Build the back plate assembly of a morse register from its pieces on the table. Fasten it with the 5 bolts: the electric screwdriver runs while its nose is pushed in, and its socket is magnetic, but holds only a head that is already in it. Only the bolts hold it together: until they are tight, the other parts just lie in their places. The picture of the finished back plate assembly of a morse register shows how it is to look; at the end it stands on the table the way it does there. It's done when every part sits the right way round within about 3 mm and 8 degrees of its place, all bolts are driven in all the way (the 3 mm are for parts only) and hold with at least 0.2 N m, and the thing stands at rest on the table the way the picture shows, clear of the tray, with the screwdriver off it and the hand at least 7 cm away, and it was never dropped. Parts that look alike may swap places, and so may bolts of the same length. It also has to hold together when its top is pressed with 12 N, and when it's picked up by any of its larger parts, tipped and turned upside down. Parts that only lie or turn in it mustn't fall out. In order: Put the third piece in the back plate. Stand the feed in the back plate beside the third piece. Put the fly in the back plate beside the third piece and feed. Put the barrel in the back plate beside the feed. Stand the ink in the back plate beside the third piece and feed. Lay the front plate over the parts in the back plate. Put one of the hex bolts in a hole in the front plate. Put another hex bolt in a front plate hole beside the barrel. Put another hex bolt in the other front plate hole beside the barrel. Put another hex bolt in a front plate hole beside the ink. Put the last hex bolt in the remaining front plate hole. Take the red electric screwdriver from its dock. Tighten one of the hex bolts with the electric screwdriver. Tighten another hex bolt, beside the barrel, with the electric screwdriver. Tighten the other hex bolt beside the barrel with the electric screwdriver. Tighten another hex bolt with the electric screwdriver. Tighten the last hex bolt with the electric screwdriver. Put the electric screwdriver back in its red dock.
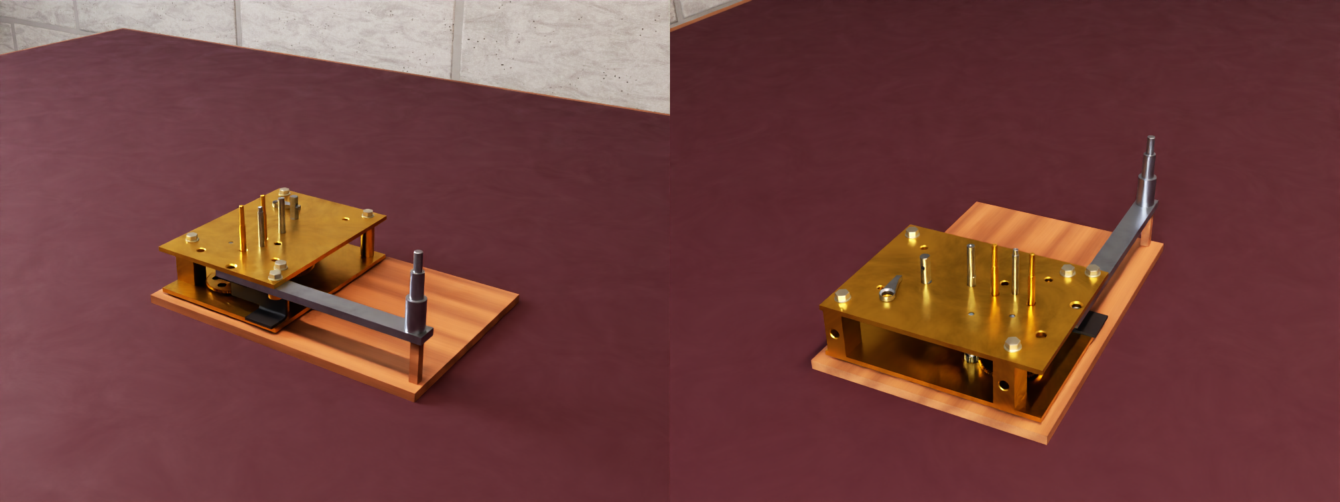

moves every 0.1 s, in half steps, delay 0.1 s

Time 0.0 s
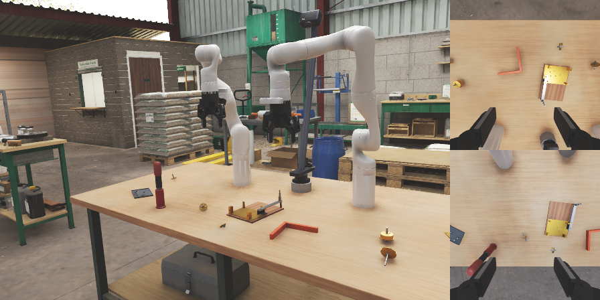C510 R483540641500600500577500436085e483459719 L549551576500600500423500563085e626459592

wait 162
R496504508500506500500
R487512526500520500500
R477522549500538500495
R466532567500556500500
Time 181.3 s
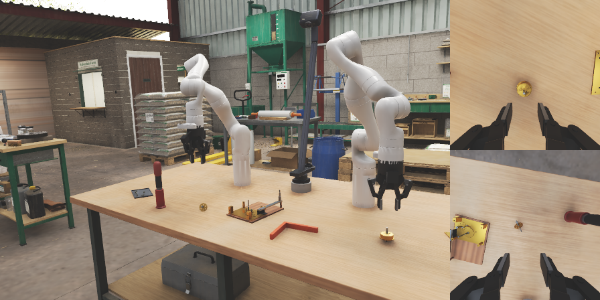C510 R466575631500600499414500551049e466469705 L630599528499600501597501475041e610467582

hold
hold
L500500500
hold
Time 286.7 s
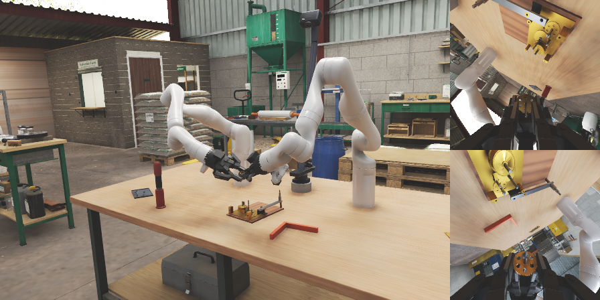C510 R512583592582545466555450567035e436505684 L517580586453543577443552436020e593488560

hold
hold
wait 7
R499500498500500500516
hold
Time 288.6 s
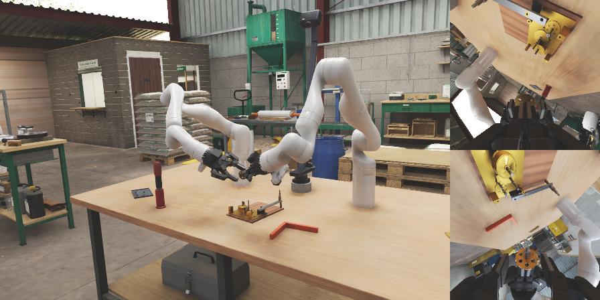C510 R508581593582545466555450567052e434504688 L517580586453543577443552436003e594488560

R473482511
R487490506
R494496502
hold
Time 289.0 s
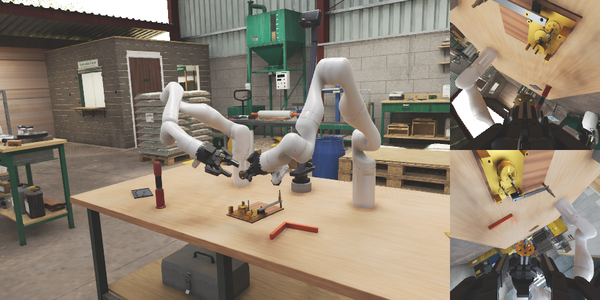C510 R504578596582545466555450567052e434502691 L517580586453543577443552436003e594488560

hold
hold
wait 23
R497500502500500503500 L500500500500498497500
R486502514500496513500 L502502503500490487500
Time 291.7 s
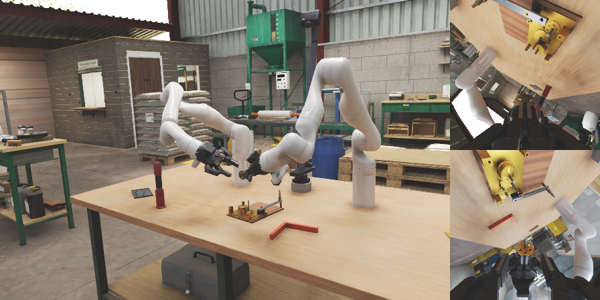C510 R504578596583545466555450567052e434502691 L517580586453543577443552436003e594488560

R468502528499490528500 L505506506501482476500
R451502544499484544500 L506510511503472462500e487464561
R441502554501482553500 L507514509504466453500e471460589
R437500559502480554500 L507512512504464453500e465462601
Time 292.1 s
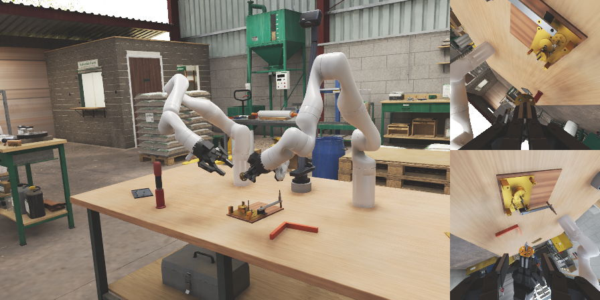C510 R494579604570566473560466573052e444488695 L518583588452553570471565430003e591482572

R439500558503478556500 L507512509503464455500e468470599
R443502557505476555500 L507512512503466455500e469478596
R446504555507476551500 L507512512502464458500e470484595
R446504555508476549500 L507514512502462460500e473488592
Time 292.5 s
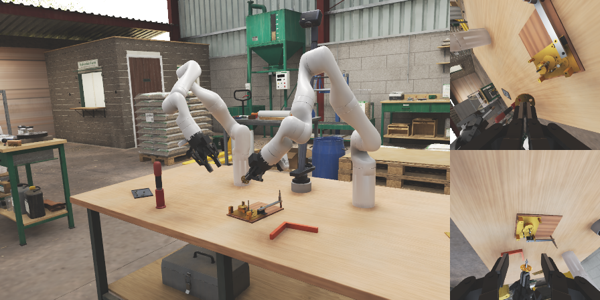C510 R482579616544589484556487582052e460474698 L520585590454566559512570430003e584477591

R442502553510476548500 L509514511502462463500e475494591
R443502550512474547500 L509514511502462463500e475500591
R445504546512476544500 L507514509501462466500e475504588
R459500535508482537500 L505514509501462469500e477510584
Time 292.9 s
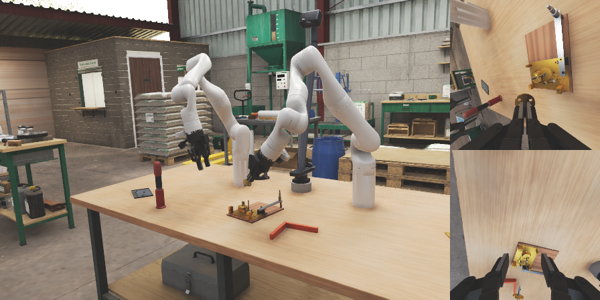C510 R470580626515599496544497590052e472467700 L521588592457577548548564440003e579476610

R467500526507486528500 L506514508501462472500e479512580
R475500520506490521500 L506510508500464474500
R486500511 L507512509499464476500
R497498502501498504500 L508510507499462476500e506498556
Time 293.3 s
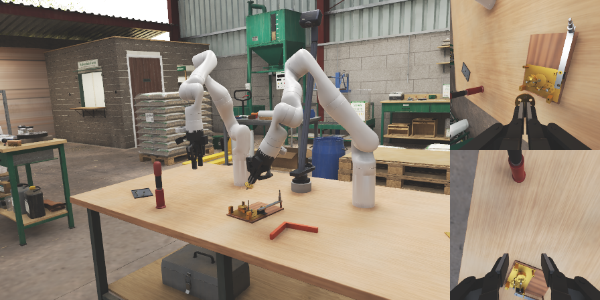C510 R465580631501600500537500593052e477464700 L523590594461584537574553457003e578477623

L509510508498462478500
L508510507498462478500
L507508509498462481500
L506508508498462481500
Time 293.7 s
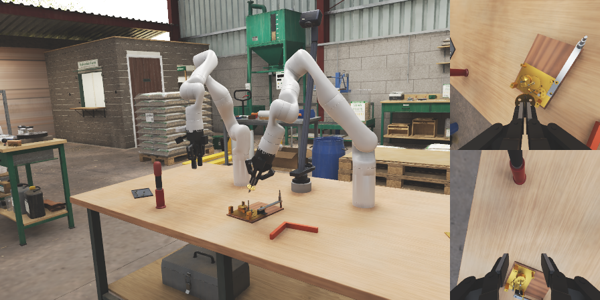C510 R465579631500600500537500593052e477464700 L524592596466590526590540480003e579477634

L506508508496462482500e502510557
L505508509496462485500
L505508509496462485500
L505510506496462485500
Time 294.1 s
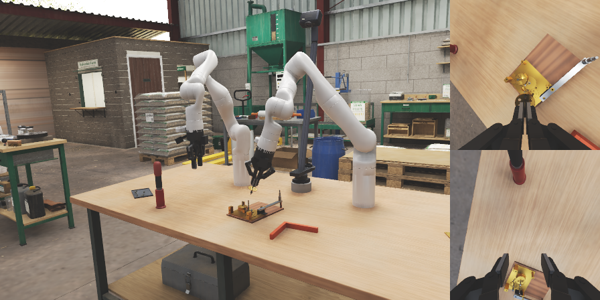C510 R465580631500600500537500593052e477464700 L525594597470594515596529506003e580479646

L505508506496462485500e495526555
L506508508496462485500
L506508508496462488500
L506510508496464488500
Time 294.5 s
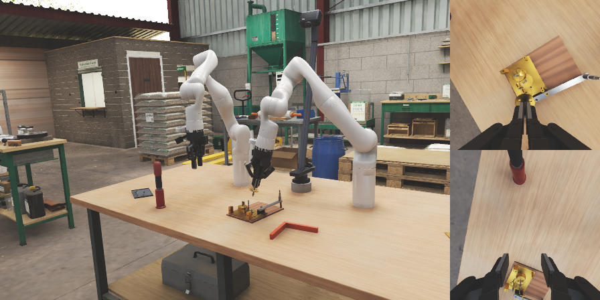C510 R465580631500600500537500593052e477464700 L527595599477597506593520532003e579484657

L505508506497472490500
L502502503498486494500
hold
L500500500
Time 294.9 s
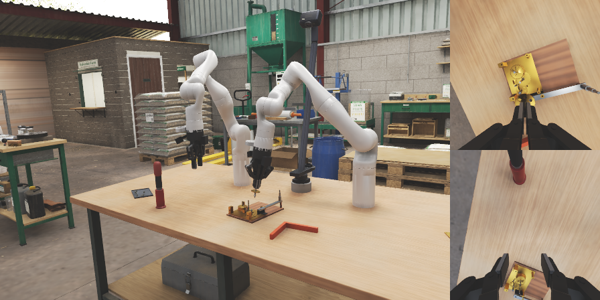C510 R465580631500600500537500593052e477464700 L527596600481598501589516543003e579488662

hold
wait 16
L500502500
L500514500
L497530500e480520503
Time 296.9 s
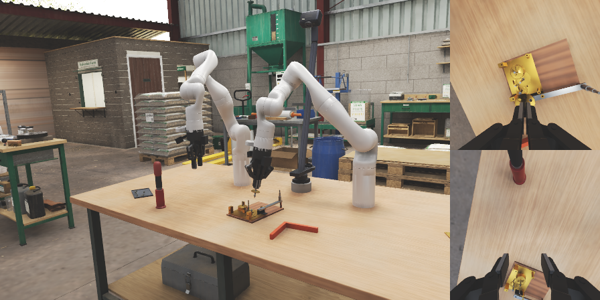C510 R465580631500600500537500593052e477464700 L527597600481598501589517543003e579488662

L498550501
L501564502500500500500
L501558502
L497540500
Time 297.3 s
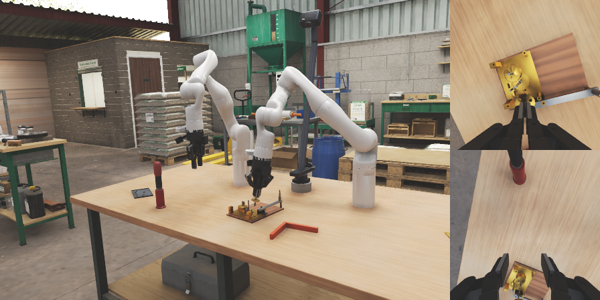C510 R465579631500600500537500593052e477464700 L527608600482598501589516543003e574493662

L493524501
L494518502
L496510501500500500500
hold
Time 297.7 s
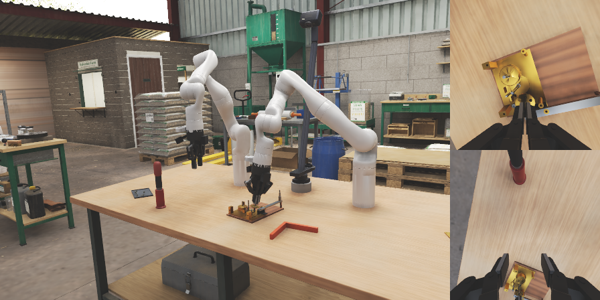C510 R465579631500600500537500593052e477464700 L526613600482598501589516543003e570496661

hold
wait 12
L500502500
L499504498
L499504498500502500500
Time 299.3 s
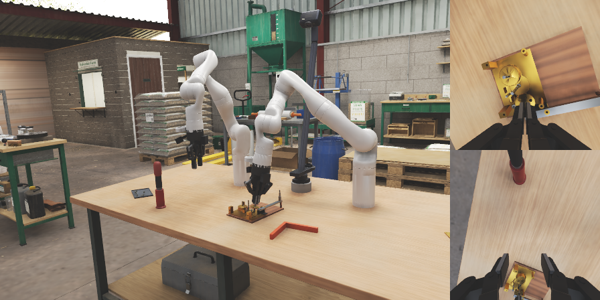C510 R465580631500600500537500593052e477464700 L526613600482598501589516543003e570497661

L499504498
L500504500500504500500
L501502502497504500500
hold
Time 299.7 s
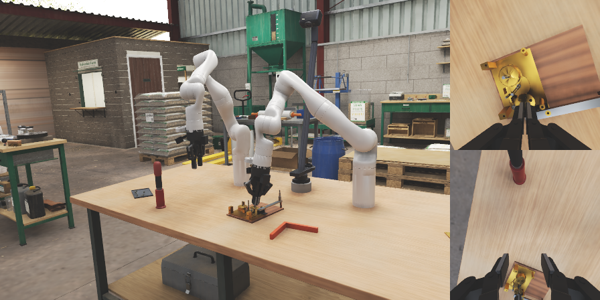C510 R465580631500600500537500593052e477464700 L526614600482598502590516541003e570497661

L500500500500502500500
L502502499
Le497506502
hold
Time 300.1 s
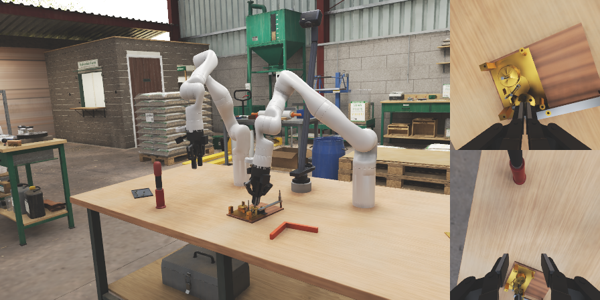C510 R465580631500600500537500593052e477464700 L526614600481598501590517540003e569497661

hold
hold
hold
L500500500499500498500
L500500500499502496500
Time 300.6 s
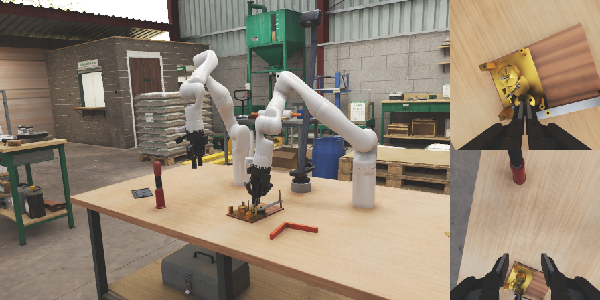C510 R465580631500600500537500593052e477464700 L526614600481598501590517540003e569498662

L497502500498504494500
L494502499498506491500
L494502502498506491500
L496500501498508491500
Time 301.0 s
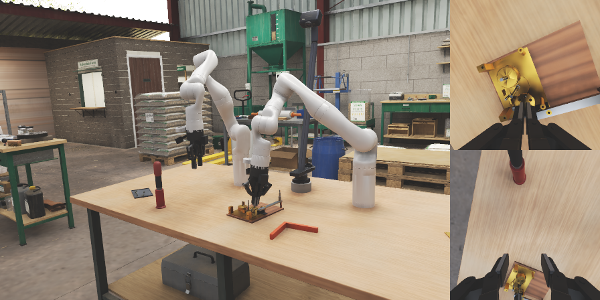C510 R465579631500600500537500593052e477464700 L525615600487599500592512537003e568500662

L496500501498510491500
L496502501499510493500
L496500501499508493500
L496500501499508493500
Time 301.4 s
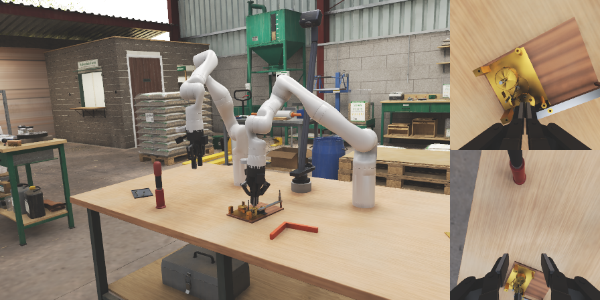C510 R465579631500600500537500593052e477464700 L524615600493600500595507530002e566502662

L494500502498510491500
L496500501499510493500
L496500501498508494500
L497498500499506496500
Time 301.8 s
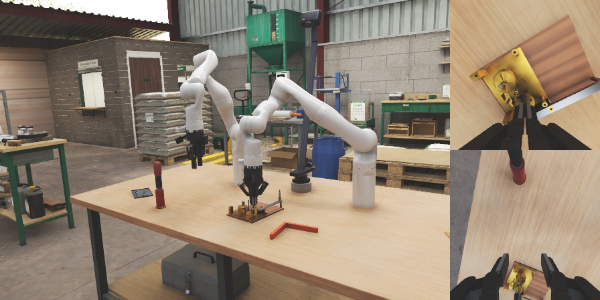C510 R465579631500600500537500593052e477464700 L523615600499600499597502524002e565504661

L497498500499506496500
hold
hold
hold
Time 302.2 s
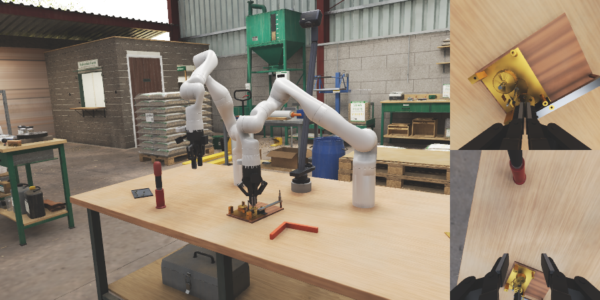C510 R465579631500600500537500593052e477464700 L523614600501600499598499521002e564505661

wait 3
L498500501500500500514
L498500501500500500504
hold
L500500500
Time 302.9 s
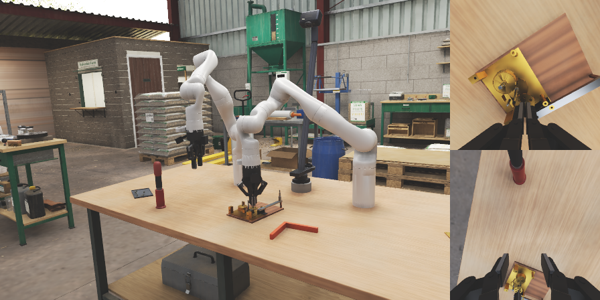C510 R465580631500600500537500593052e477464700 L523614600501600499598500521021e564505661

hold
hold
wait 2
L500496500
L500488500
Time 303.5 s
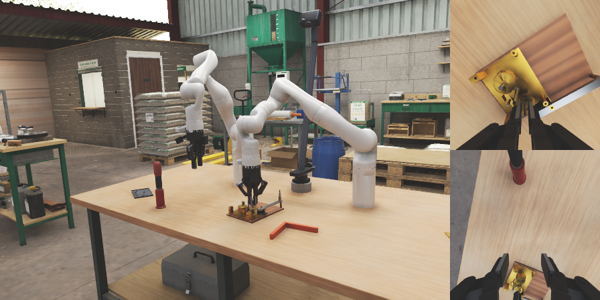C510 R465580631500600500537500593052e477464700 L523614600501600499598500521010e564504661

L500476500
L501464502
L500454500
L500452500e515482503
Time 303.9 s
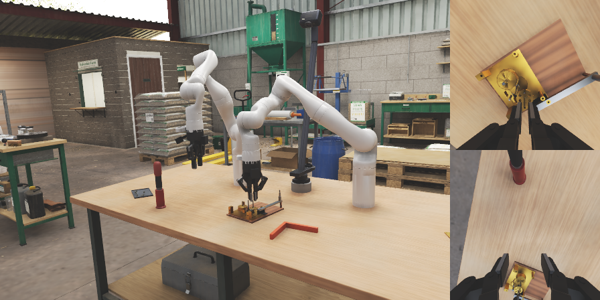C510 R465580631500600500537500593052e477464700 L523609600500600499598500521010e566502661

L500456500500500500540
L498466501500500500540
L499476498500500500540
L500488500500500500523
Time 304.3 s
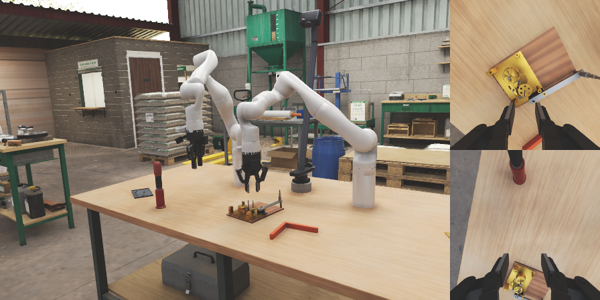C510 R465580631500600500537500593052e477464700 L523599600500600499598500521052e569497661

hold
hold
hold
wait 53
L515500493500506500500
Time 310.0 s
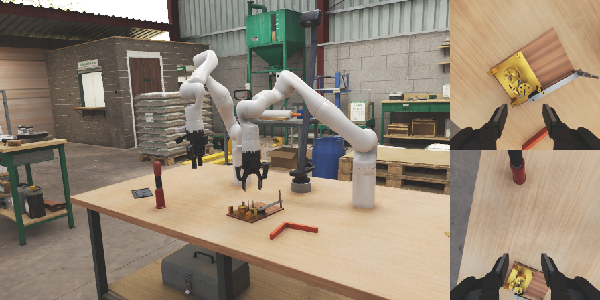C510 R465580631500600500537500593052e477464700 L523599600500600499598500521056e569497661

L537502486500512500503
L565504472500520500503e530452474
L584504462500528500503e549420443
L598504453500532500494e564404419
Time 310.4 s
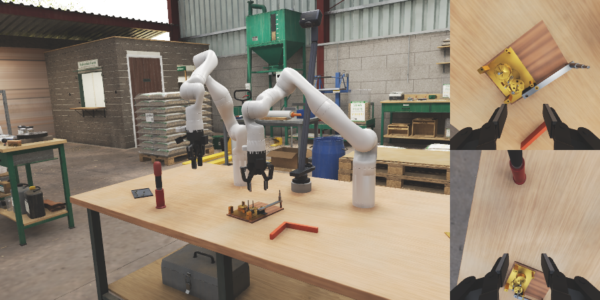C510 R465580631500600500537500593052e477464700 L530600598500600499599500513060e573492659

L600504459500534500494e563416422
L602504458499534498500
L603502457499534498500
L603502457500534500500
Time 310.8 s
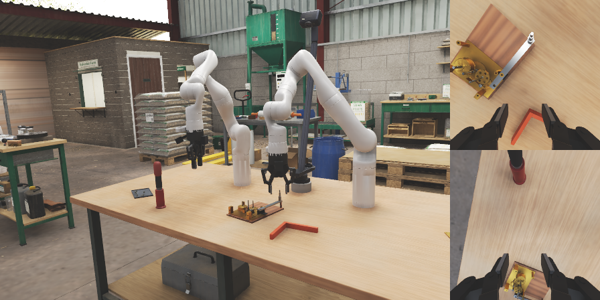C510 R465580631500600500537500593052e477464700 L554601587500600499599500486053e587473640

L602506461500532500500e561450426
L597506462499530498500
L594502461499530498500e560464435
L593502460499530498497e565466431
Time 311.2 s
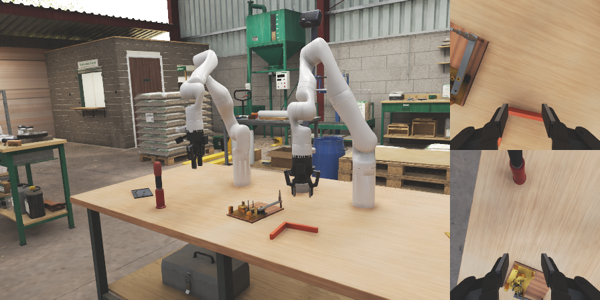C510 R465579631500600500537500593052e477464700 L572602580500600499594500466053e596465629

L590502459499530498500e567472430
L586504460500530500496e563478435
L583506463500528500500e557484443
L580508465499526498500e550488448
